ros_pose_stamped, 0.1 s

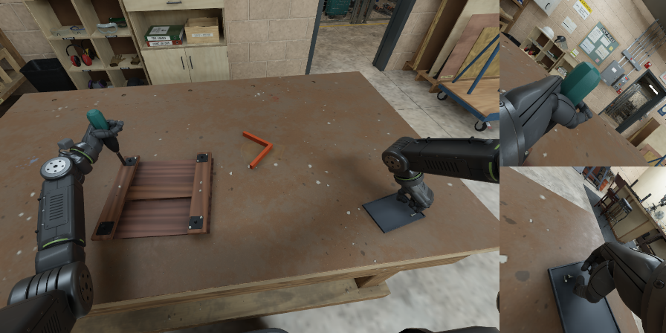R 424 -522 11, 0 0 -100, -62 -78 -1, 4, tips 14 28 91, 15 51 92, 5 37 62, -8 34 56, -18 32 50. L 701 296 185, 50 -87 -1, -86 -50 -9, 0, tips 11 -37 97, 18 -23 95, 6 -33 65, -8 -32 64, -19 -31 62. Base. Camera 129 -12 596, 65 -8 -76, -12 -99 0
right_pose: {position: {x: 0.4240, y: -0.5218, z: 0.0115}, orientation: {x: -0.944, y: 0.331, z: -0.001, w: 0.002}}
right_gripper: {position: 0.0037}
right_thumb: {thumb_x: 0.0144, thumb_y: 0.0276, thumb_z: 0.0905}
right_index: {index_x: 0.0150, index_y: 0.0511, index_z: 0.0917}
right_middle: {middle_x: 0.0054, middle_y: 0.0366, middle_z: 0.0621}
right_ring: {ring_x: -0.0080, ring_y: 0.0335, ring_z: 0.0556}
right_little: {little_x: -0.0177, little_y: 0.0323, little_z: 0.0500}
left_pose: {position: {x: 0.7005, y: 0.2959, z: 0.1847}, orientation: {x: 0.599, y: -0.382, z: 0.625, w: 0.324}}
left_gripper: {position: 0.0000}
left_thumb: {thumb_x: 0.0115, thumb_y: -0.0374, thumb_z: 0.0966}
left_index: {index_x: 0.0177, index_y: -0.0234, index_z: 0.0952}
left_middle: {middle_x: 0.0056, middle_y: -0.0333, middle_z: 0.0645}
left_ring: {ring_x: -0.0083, ring_y: -0.0320, ring_z: 0.0636}
left_little: {little_x: -0.0190, little_y: -0.0311, little_z: 0.0625}
base: {forward: 0.0000, left: 0.0000, turn_left: 0.000}

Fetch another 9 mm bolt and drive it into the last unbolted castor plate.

right_pose: {position: {x: 0.4248, y: -0.5217, z: 0.0175}, orientation: {x: -0.962, y: 0.271, z: 0.000, w: 0.003}}
right_gripper: {position: 0.0038}
right_thumb: {thumb_x: 0.0145, thumb_y: 0.0271, thumb_z: 0.0907}
right_index: {index_x: 0.0149, index_y: 0.0511, index_z: 0.0916}
right_middle: {middle_x: 0.0054, middle_y: 0.0369, middle_z: 0.0616}
right_ring: {ring_x: -0.0080, ring_y: 0.0334, ring_z: 0.0555}
right_little: {little_x: -0.0175, little_y: 0.0323, little_z: 0.0502}
left_pose: {position: {x: 0.6995, y: 0.2954, z: 0.1793}, orientation: {x: 0.596, y: -0.379, z: 0.627, w: 0.328}}
left_thumb: {thumb_x: 0.0224, thumb_y: -0.0562, thumb_z: 0.0878}
left_index: {index_x: 0.0217, index_y: -0.0046, index_z: 0.0774}
left_middle: {middle_x: 0.0058, middle_y: -0.0342, middle_z: 0.0590}
left_ring: {ring_x: -0.0087, ring_y: -0.0339, ring_z: 0.0550}
left_little: {little_x: -0.0180, little_y: -0.0332, little_z: 0.0502}
base: {forward: 0.0000, left: -0.0001, turn_left: 0.000}
